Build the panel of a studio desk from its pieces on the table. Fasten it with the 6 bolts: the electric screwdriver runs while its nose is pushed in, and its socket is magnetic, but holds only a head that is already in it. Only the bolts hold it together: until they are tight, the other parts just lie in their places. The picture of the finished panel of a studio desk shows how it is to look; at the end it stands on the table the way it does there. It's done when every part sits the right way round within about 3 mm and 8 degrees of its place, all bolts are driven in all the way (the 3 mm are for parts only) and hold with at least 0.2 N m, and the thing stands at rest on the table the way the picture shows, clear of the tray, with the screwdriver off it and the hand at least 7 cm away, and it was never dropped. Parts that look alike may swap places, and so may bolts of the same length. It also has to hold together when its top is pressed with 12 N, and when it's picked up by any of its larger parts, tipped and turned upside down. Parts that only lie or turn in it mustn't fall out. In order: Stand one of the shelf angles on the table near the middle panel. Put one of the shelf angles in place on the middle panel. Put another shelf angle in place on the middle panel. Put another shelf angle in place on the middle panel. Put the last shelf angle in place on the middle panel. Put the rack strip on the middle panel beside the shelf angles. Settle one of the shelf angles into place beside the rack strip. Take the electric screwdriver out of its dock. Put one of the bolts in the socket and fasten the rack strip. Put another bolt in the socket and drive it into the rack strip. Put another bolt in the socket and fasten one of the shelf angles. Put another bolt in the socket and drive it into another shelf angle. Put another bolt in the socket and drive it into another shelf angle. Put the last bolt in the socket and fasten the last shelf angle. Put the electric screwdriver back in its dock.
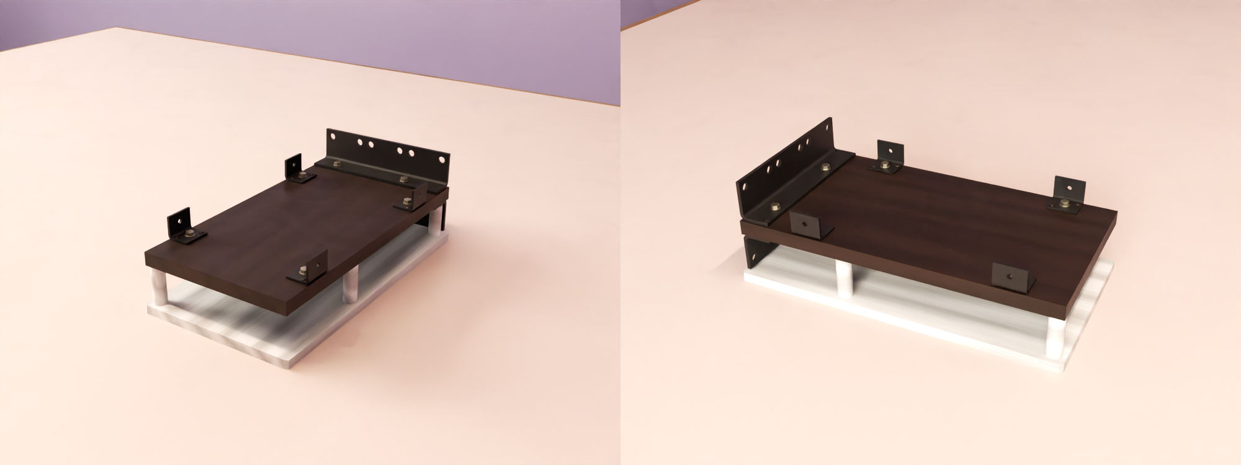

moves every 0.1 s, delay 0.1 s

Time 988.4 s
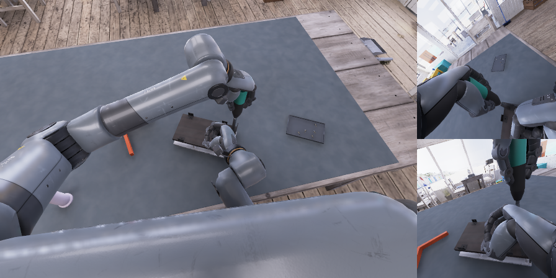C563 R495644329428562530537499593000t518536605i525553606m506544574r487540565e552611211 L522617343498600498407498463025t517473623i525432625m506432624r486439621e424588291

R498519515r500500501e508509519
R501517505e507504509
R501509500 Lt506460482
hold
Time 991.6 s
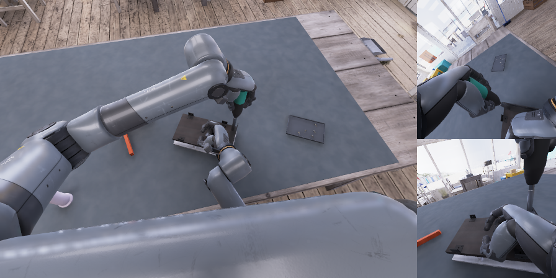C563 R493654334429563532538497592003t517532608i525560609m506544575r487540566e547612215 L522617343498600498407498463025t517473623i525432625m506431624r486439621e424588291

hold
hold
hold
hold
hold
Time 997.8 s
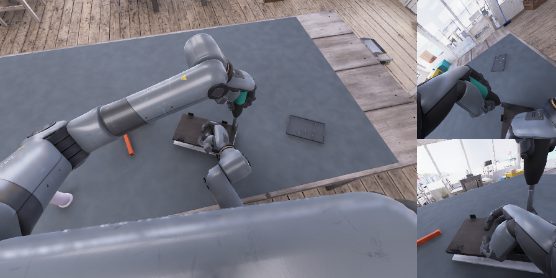C563 R493654334429563532539497592003t517532608i525560609m506544575r487540567e546612214 L522617343498600498407498463025t517474623i525432625m506432624r486439621e424588291

L501492501
L501489500
Rr500500501 L500490500
L500490500
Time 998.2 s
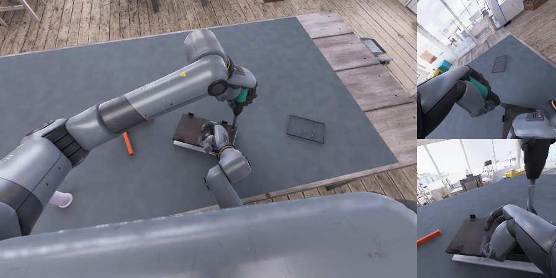C563 R493654334429563532539497592003t517532608i525560609m506544575r487541566e546612214 L522613343498600498407498463025t517474623i525432625m506432624r486439621e424587292

L500485501
L501478503
R500496500 L501476508
R500486500e515502502 L501481512
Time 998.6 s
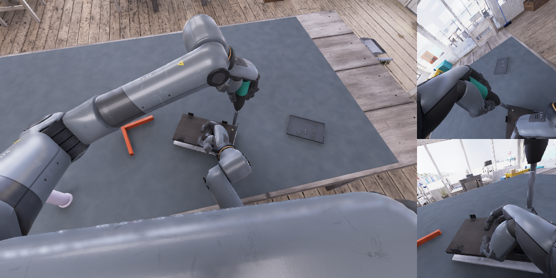C563 R494654334429563531539497592003t517532608i525560609m506544575r487541567e546612214 L522606344498600498407498463025t517474623i525432625m506432624r486439621e425583294

R507479497499503500500e519501499 L501488512
R518480492498507498500e516497491 L501495505
R529484487497511495500e514493484
R537488483496515494500e517491482
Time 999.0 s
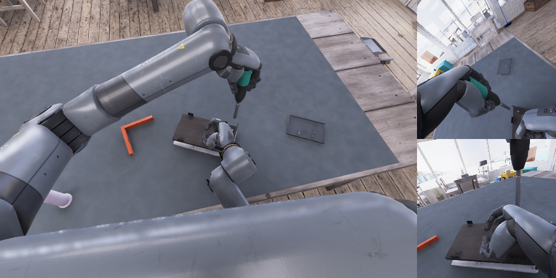C563 R501646331435567536548499588003t517532608i525560609m506544575r487541567e554611210 L522603347498600498407498463025t517474623i525432625m506432624r486439621e426581296

R542492483495517494500e523491485
R543496485495517494500e527492491
R544498488494517494500e530494497
R546499491494517494500e523495498
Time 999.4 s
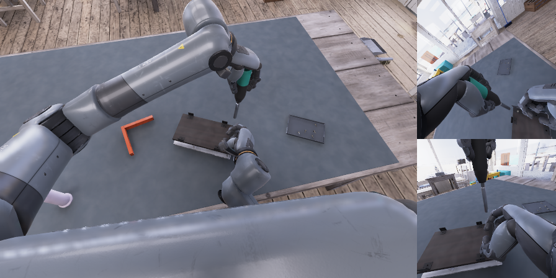C563 R520643325452575545568500573003t517532608i525560609m506544575r487541567e565607206 L522603347498600498407498463025t517474623i525432625m506432624r486439621e426581296

R547500494494516494500e515496498
R547502496494516494500e506498498
R548504500493516495500
R548506504493516496500
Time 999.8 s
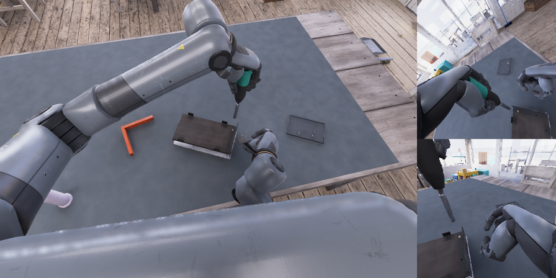C563 R541644323469583547584500555003t517532608i525560609m506544575r487541567e569606205 L522603347498600498407498463025t517474623i525432625m506432624r486439621e426581296

R548507508493515496500e502507513
R548508510493515496500e510508519
R547508511494514497500e510509522
R545509512494514498500
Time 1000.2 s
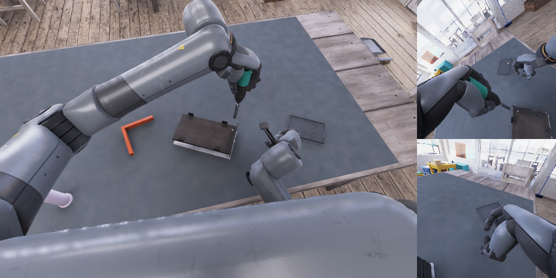C563 R562648327483588544594501535003t517532608i525560609m506544575r487541567e571609211 L522603347498600498407498463025t517474623i525432625m506432624r486439621e426581296

R543509513494513498500e500510524
R543509515494513498500
R544510518494513498500
R543510519494512499500e504509534
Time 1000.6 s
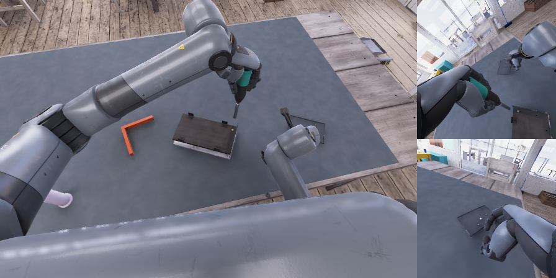C563 R582652334493592538599501516003t517532608i525560609m506544575r487541567e571614223 L522603347498600498407498463025t517474623i525432625m506432624r486439621e426581296

R543510520494512499500
R544510520494512499500
R542509519494511499500
R540508517495511499500
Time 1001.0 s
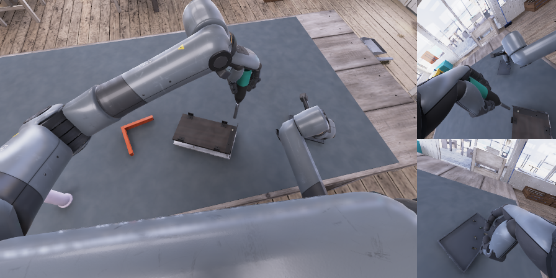C563 R601657343499595530600501498003t517532608i525560609m506544575r487541567e573616239 L522603347498600498407498463025t517474623i525432625m506432624r486439621e426581296

R531510513496509499500
R518514507497505499500
R508511502499502499500
R502505500
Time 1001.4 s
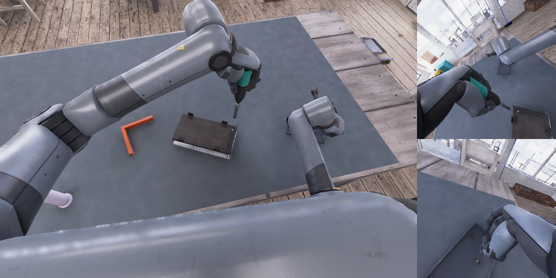C563 R611662346502597525599500489003t517532608i525560609m506544575r487541567e574616247 L522603347498600498407498463025t517474623i525432625m506432624r486439621e426581295

Lt505461482
hold
hold
hold
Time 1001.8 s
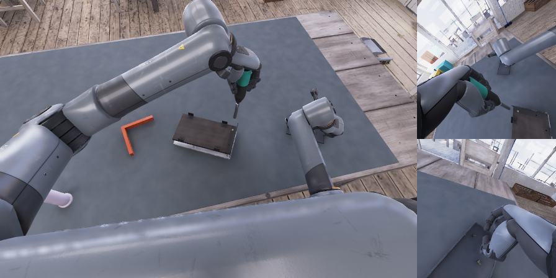C563 R611663347503597526599500489003t517532608i525560609m506544575r487541567e574616248 L522603347498600498407498463025t517473623i525432625m506432624r486439621e426581296

hold
R500499499
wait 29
Lt506461483
hold
hold
hold
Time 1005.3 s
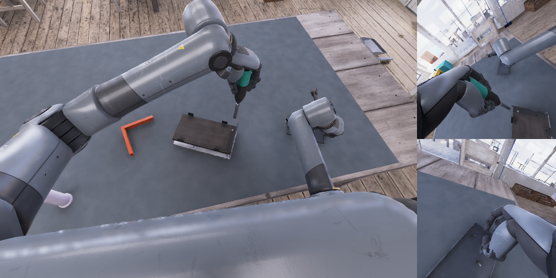C563 R611663346503597526599500489003t517532608i525560609m506544575r487541567e574616247 L522603347498600498407498463025t517474623i525432625m506432624r486439621e426581296

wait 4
R500500502
R500503508
R499505513500499500500
R499507513
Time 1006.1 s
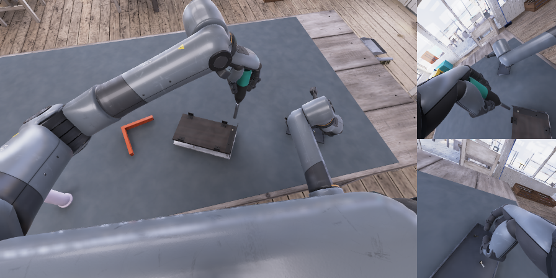C563 R611664350503597526599500490003t517532608i525560609m506544575r487541567e574616251 L522603347498600498407498463025t517474623i525432625m506432624r486439621e426581296

R500507510500499499500
R500508505
R500507500
R500504499
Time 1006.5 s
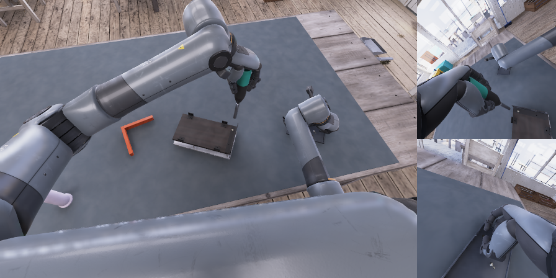C563 R611667352503597526600499491003t517532608i525560609m506544575r487541567e574616253 L522603347498600498407498463025t517474623i525432625m506432624r486439621e426581296

hold
hold
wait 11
R500500499
R500501499
